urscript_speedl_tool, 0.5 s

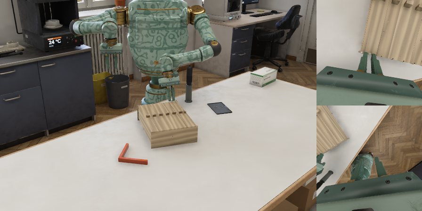R -249 542 1720, 0 100 0, -100 0 -1, 32. L 72 731 1712, 14 93 -34, -96 4 -26, 12. Base. Camera 834, 0 41 91, 100 0 0

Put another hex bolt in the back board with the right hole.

speedl(in_tool([0.000, 0.000, 0.000, 0.00, 0.00, 0.00]), a=5) # right
rq_move(181) # right
speedl(in_tool([0.009, -0.087, -0.048, -0.14, -0.32, -0.38]), a=5) # left
rq_move(217) # left
set_base([0.000, 0.000, 0.000])
